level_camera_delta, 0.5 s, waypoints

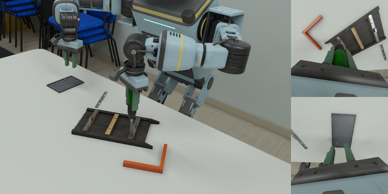R -302 599 1295, 0 100 0, -92 0 39, 30. L -3 544 887, 1 100 0, -53 0 85, 31. Base. Camera 1461, 4 50 87, 100 -8 0

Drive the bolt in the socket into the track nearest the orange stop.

R500500500500500500499 L500504500499500500469 B500500500
